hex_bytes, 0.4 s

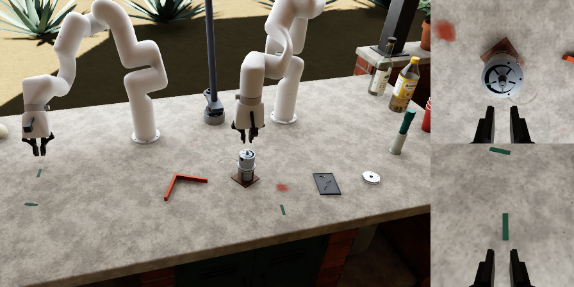R -692 862 1087, 10 80 -59, -99 0 -16, 17. L 119 743 1025, -1 100 1, -99 0 -10, 17. Camera 930, 0 61 80, 100 0 0

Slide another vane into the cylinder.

86481F927800800800CFD800800800800800800CF1
